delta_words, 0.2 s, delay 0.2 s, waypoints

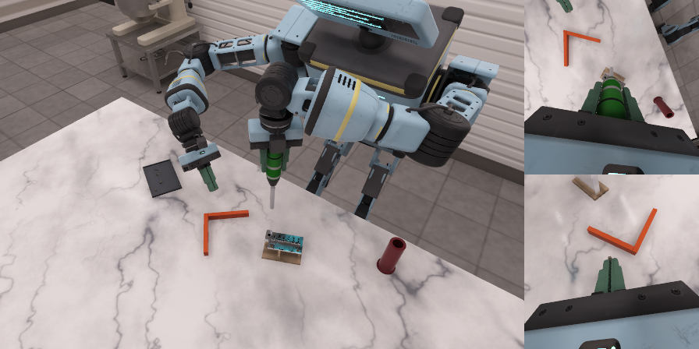R -140 733 671, 38 75 -55, -71 -14 -69, 2. L 32 535 558, 0 100 1, 99 0 11, 35. Base. Camera 798, 1 71 70, 100 -1 0

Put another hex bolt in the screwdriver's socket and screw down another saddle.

R right 93 up 13 near 48 tipnear 16 cw 5 tipright 19 close 1 L up 3 away 4 tipaway 0 close 35 B500500500
